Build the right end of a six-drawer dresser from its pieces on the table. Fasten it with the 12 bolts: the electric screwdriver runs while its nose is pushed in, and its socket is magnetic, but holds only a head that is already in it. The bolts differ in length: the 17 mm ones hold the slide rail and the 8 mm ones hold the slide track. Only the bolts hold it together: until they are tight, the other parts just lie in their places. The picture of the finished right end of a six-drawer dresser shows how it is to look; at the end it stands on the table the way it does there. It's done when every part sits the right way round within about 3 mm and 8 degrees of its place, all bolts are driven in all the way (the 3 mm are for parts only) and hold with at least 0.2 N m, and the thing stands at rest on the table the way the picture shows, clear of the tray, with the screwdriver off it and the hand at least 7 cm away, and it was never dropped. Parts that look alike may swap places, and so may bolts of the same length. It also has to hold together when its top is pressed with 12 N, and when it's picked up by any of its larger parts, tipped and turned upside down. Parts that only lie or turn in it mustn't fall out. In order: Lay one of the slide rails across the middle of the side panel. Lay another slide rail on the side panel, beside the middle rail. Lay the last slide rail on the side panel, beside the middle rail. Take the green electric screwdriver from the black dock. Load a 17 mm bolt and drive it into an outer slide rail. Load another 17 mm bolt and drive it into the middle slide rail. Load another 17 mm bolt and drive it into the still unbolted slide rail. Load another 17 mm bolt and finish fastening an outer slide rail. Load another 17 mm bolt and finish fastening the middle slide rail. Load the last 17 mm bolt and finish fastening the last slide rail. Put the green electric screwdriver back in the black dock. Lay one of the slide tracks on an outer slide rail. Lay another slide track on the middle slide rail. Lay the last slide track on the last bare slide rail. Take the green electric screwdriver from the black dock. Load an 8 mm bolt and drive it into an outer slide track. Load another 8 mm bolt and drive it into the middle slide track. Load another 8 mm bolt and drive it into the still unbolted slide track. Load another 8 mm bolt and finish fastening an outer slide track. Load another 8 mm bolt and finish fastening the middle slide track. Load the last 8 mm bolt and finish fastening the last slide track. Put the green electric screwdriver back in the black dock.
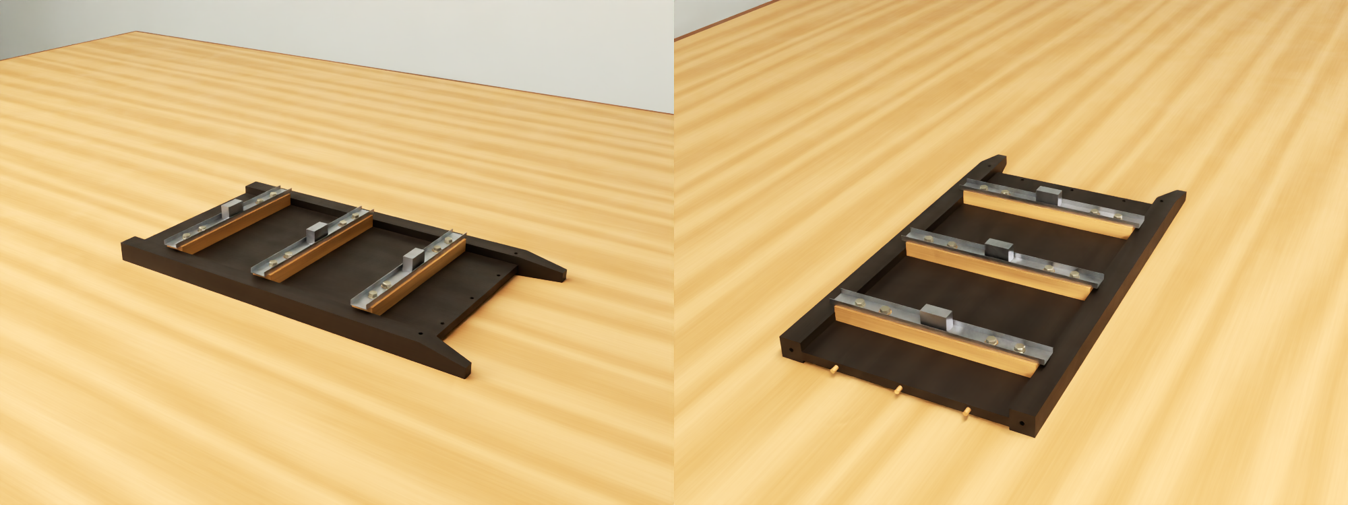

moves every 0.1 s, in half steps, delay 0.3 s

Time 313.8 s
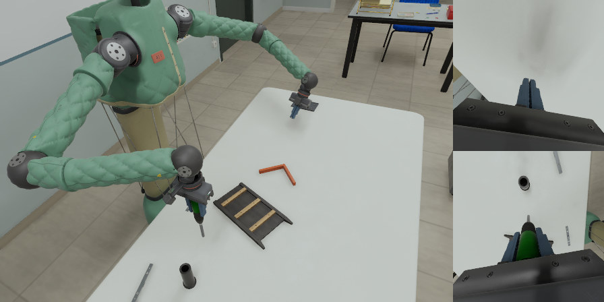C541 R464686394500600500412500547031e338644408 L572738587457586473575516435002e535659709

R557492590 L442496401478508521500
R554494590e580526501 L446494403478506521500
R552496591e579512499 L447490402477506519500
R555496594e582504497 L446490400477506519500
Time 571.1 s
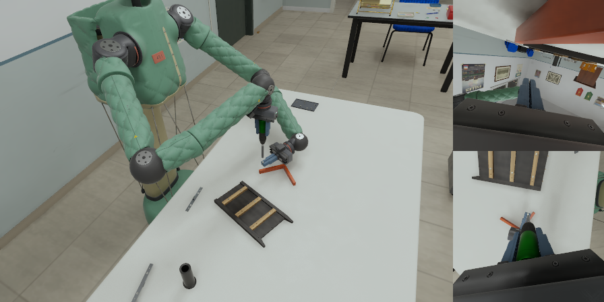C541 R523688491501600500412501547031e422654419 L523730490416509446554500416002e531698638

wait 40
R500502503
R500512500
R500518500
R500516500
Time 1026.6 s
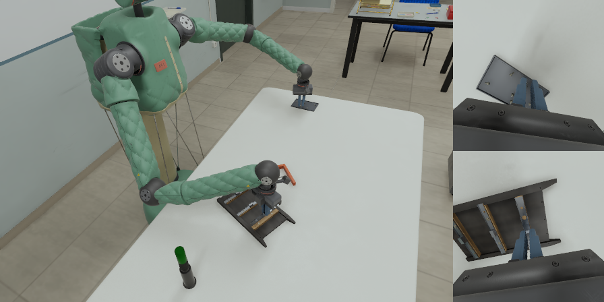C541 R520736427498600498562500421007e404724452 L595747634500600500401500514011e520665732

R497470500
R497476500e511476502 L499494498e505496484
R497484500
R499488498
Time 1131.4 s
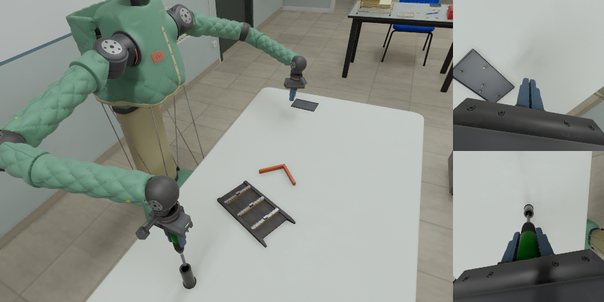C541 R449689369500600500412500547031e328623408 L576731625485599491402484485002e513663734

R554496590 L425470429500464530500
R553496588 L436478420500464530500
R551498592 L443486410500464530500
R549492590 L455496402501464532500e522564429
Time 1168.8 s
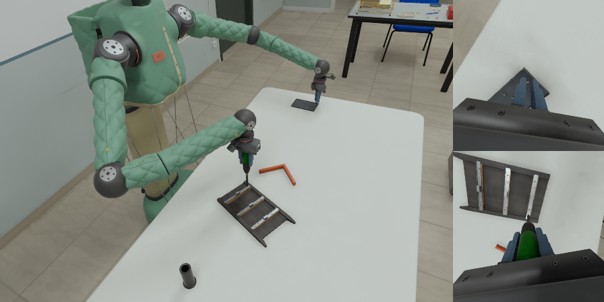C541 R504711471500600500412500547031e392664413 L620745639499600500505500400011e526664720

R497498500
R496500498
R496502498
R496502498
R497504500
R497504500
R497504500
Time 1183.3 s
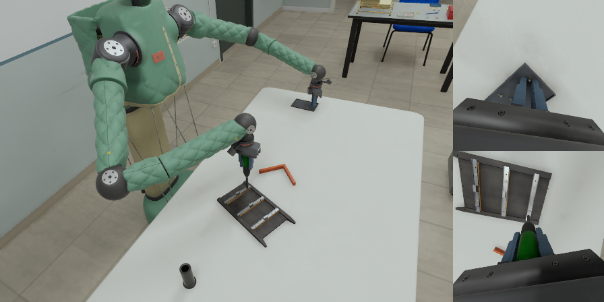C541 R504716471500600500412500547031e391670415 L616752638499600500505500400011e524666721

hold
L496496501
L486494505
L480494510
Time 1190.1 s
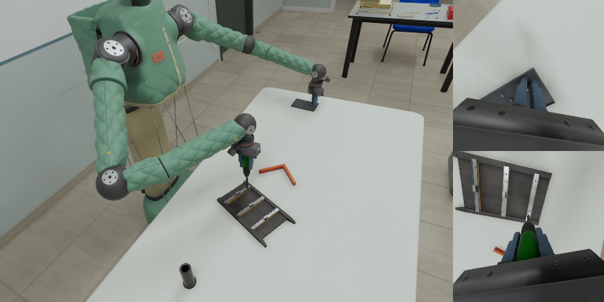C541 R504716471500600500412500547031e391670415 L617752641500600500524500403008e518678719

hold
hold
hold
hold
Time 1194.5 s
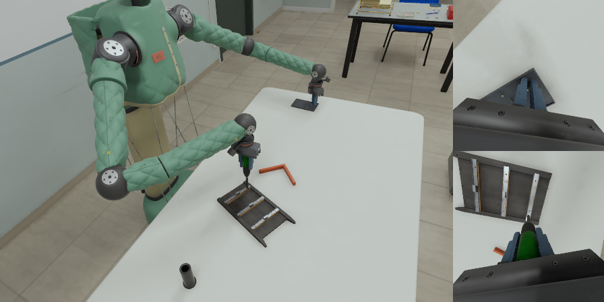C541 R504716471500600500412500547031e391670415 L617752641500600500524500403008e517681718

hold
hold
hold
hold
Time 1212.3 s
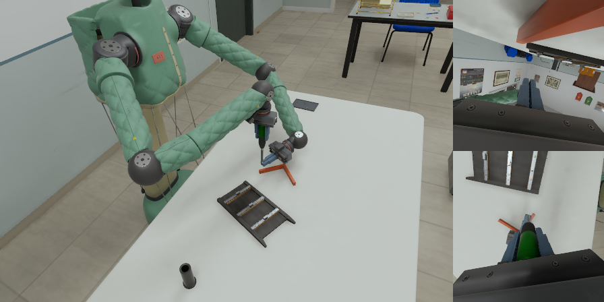C541 R522694490500600500412500547031e420656419 L522730490417516447554500416002e538688639

R500508503
R501510504
hold
hold
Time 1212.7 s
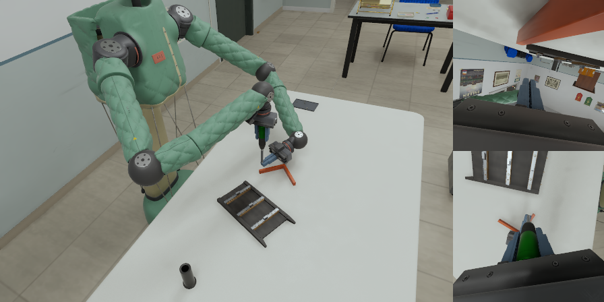C541 R523695490500600500412500547031e420657419 L522731490417516447554500416002e538688639

R498498501
R500494503
R500494503
hold
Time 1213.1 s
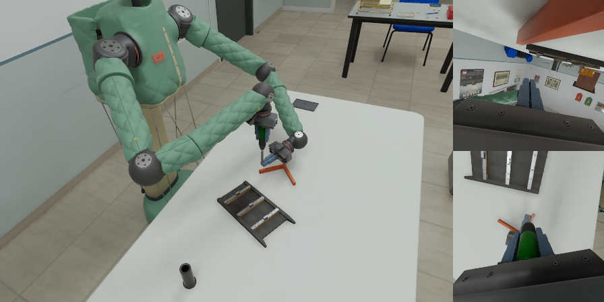C541 R523696491500600500412500547031e420657419 L522731490417517447554500416001e538688639

hold
hold
Re501542519
hold
hold
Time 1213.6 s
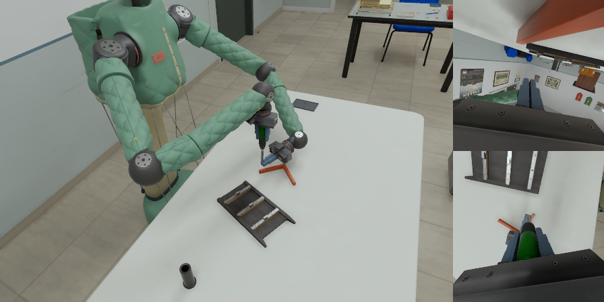C541 R523695491500600500412500547031e420657419 L522731490417516447554500416002e538688639

hold
hold
hold
hold
hold
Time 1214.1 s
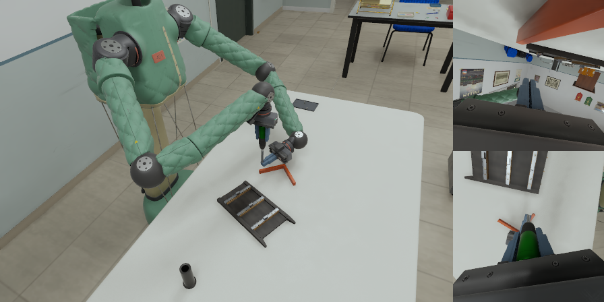C541 R523695491500600500412500547031e420662421 L522731490417516447554500416002e538688639

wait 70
L500496503498500501515
L500496503498500501512
hold
hold
hold
L505496506
R497494502 L517494513
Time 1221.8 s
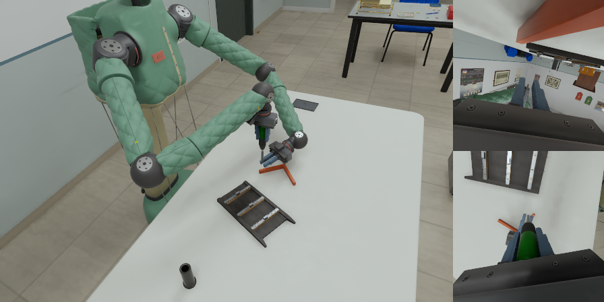C541 R523695491500600500412500547031e420662421 L522730490417515447554500416014e538688639

R496498491 L532492526502500499500
R494502472 L543492541506500498500
R491508444 L548496564512498493500
R487514422 L546502586519498489500
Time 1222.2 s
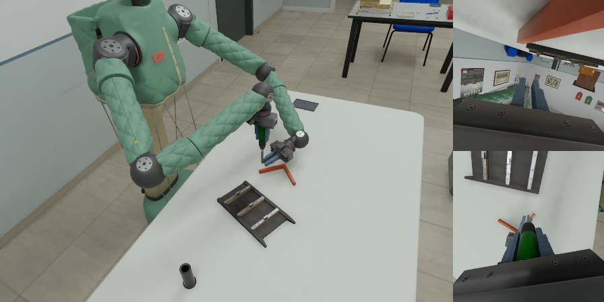C541 R523695490500600500412500547031e420662421 L525730492417515447554500416014e538688639

R484518407 L549504600524496485500e528448569
R484516405 L549500603527496485500
R485516406 L550502605527496485500
R487518412 L548504602527496485500e517446560
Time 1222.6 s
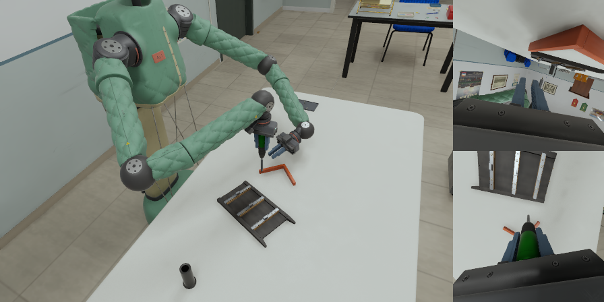C541 R521699478500600501412500547031e413661417 L534730506419525448555505417014e542683649

R488524427 L552502604525494484500
R490530453 L549498603525494484500
R493530480 L546502600525494484500e509448553
R495524494 L550504598525492484500
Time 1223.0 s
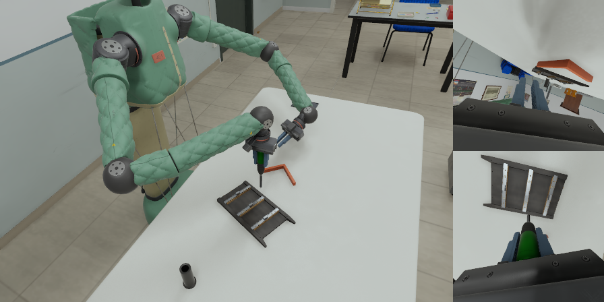C541 R518703458500600501412500547031e401659413 L545731527424544451560515421014e546670666

R496516501 L550506598525492484500
R496510505 L548506602525492484500e500456547
R498502504 L545506601523490483500
L546504603523490483500
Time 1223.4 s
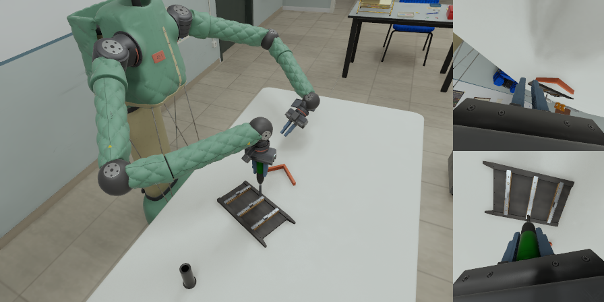C541 R517710453500600500412500547031e397660412 L555732548433560457566521428014e548658681

L550504605523490483500e492460543
R498496501 L549504600523490483500
L551504599523488481500
L547504597523488481500
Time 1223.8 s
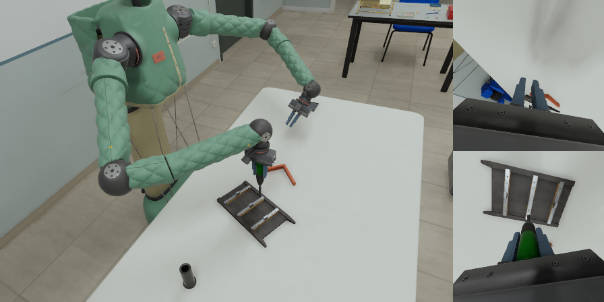C541 R517711454500600500412500547031e397661413 L565734569444574463574524437014e546648695

L548502599521488482500e489472536
Re514500502 L548504599521488482500
L549506603520486480500
L546504603520486480500
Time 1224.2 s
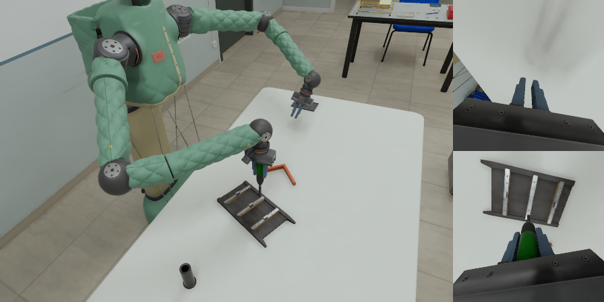C541 R517711454500600500412500547031e397660413 L576736589457586472582523447014e543640707

L547502604520486480500
L549498600519486479500e484482529
L551498599519486479500
L550496598517486480500
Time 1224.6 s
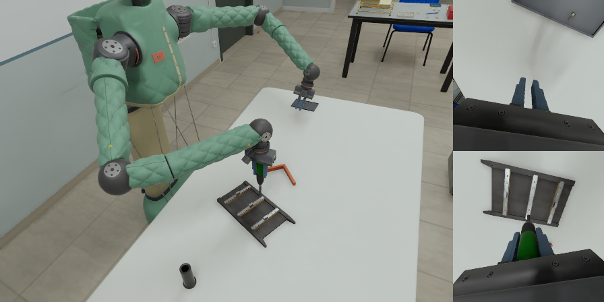C541 R517711454500600500412500547031e397660412 L586737611472594481589519459014e538634717

L548498599516486478500e483488525
L544500600516486478497
L534510579513490483507
L524524557508492487500
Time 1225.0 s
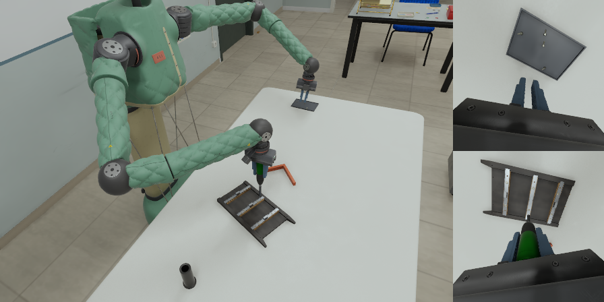C541 R517711454500600500412500547031e397660412 L598738632487599491595510470014e532630726

L513532528504496492500
L504532512
L500518500502500499500
hold
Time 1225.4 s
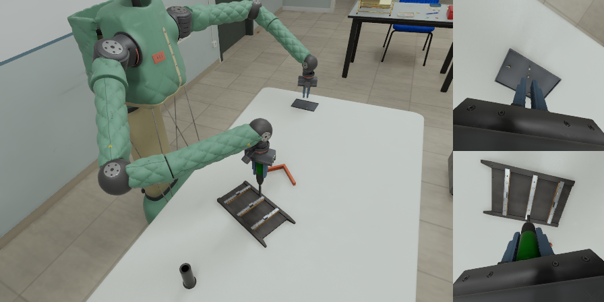C541 R517711454500600500412500547031e397660412 L604742647499600498597501478011e528628731

hold
L497496500
hold
hold
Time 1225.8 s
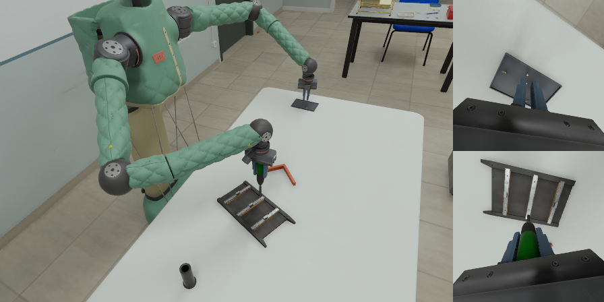C541 R517711454500600500412500547031e397660412 L605745648499600499598500478011e529630731

hold
hold
hold
hold
hold
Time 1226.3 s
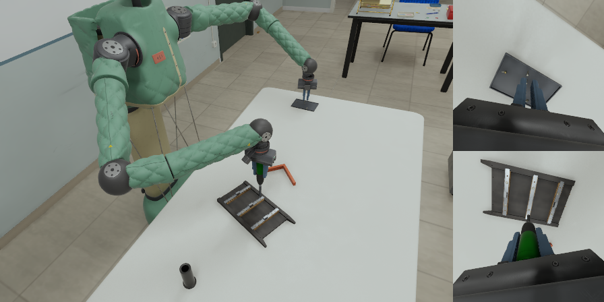C541 R517711454500600500412500547031e397660412 L605746648499600499598500478011e529630730

hold
hold
hold
hold
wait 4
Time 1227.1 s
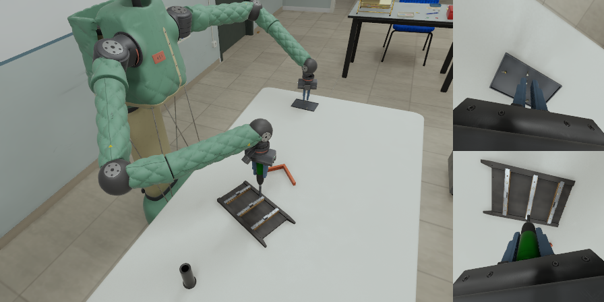C541 R517711454500600500412500547031e397660412 L605746647499600499598500478011e529630730

hold
hold
hold
hold
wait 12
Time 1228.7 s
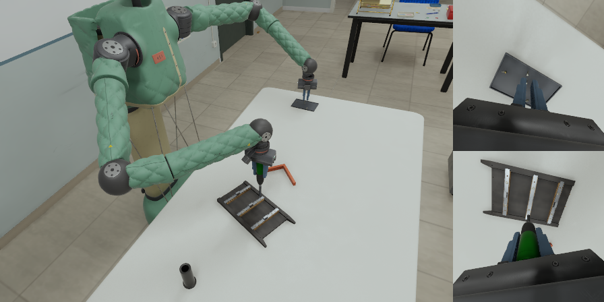C541 R517711454500600500412500547031e397660412 L605746647499600499598500478011e529630730

hold
hold
hold
hold
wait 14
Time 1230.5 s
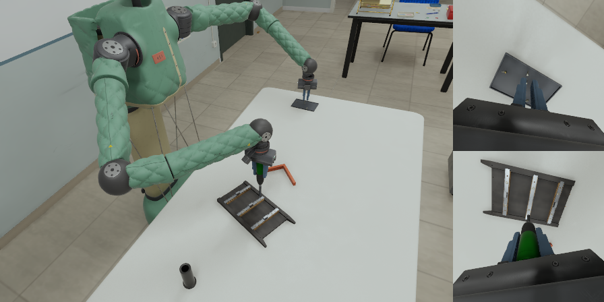C541 R517711454500600500412500547031e397660412 L605746647499600499598500478011e529630730

hold
hold
hold
hold
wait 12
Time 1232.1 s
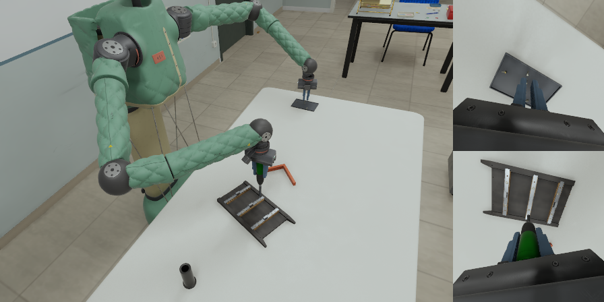C541 R517711454500600500412500547031e397660412 L605746647499600499598500478011e529630730

hold
hold
hold
hold
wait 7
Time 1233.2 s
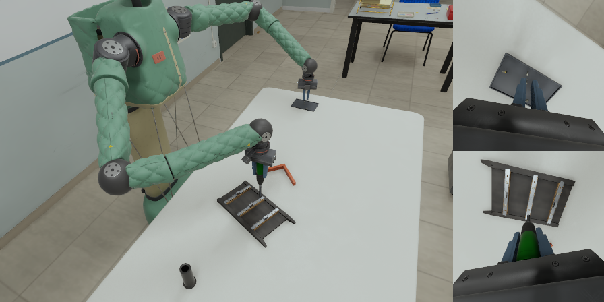C541 R517711454500600500412500547031e397660412 L605746647499600499598500478011e529630730

hold
hold
hold
hold
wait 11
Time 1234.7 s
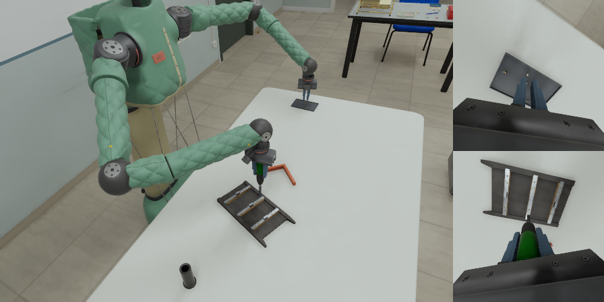C541 R517711454500600500412500547031e397660412 L605746647499600499598500478011e529630730

hold
hold
hold
hold
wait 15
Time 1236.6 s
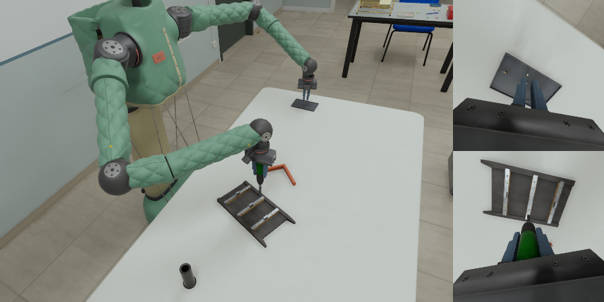C541 R517711454500600500412500547031e397660412 L605746647499600499598500478011e529630730

hold
hold
hold
hold
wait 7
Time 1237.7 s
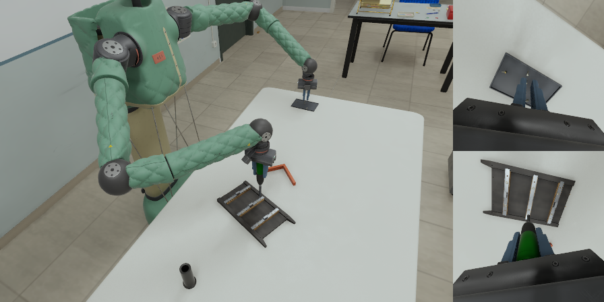C541 R517711454500600500412500547031e397660412 L605746647499600499598500478011e529630730

hold
hold
hold
hold
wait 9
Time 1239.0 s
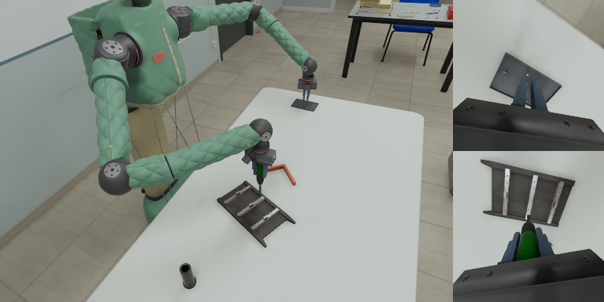C541 R517711454500600500412500547031e397660412 L605746647499600499598500478011e529630730

hold
hold
hold
hold
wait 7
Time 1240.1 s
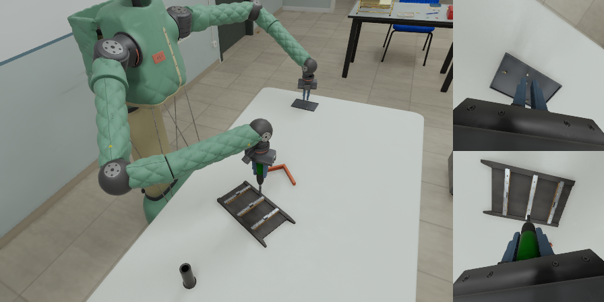C541 R517711454500600500412500547031e397660412 L605746647499600499598500478011e529630730

hold
hold
hold
hold
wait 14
